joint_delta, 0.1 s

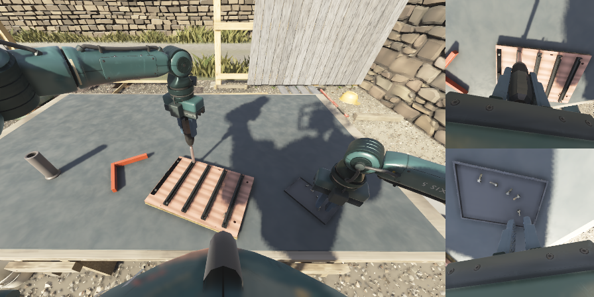R joints 55 70 -69 121 -106 86 78, 362 -300 42, 0 0 -100, -47 -88 0, 15. L joints 105 21 -108 73 107 -82 21, 550 112 175, 0 0 -100, -46 -89 0, 30. Torso joints 331. Base. Head 0 43. Camera 112 0 504, 73 0 -68, 0 -100 0

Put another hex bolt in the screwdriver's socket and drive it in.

R490501495500487486497496 L501502500503499502502470 B500500500 E499500
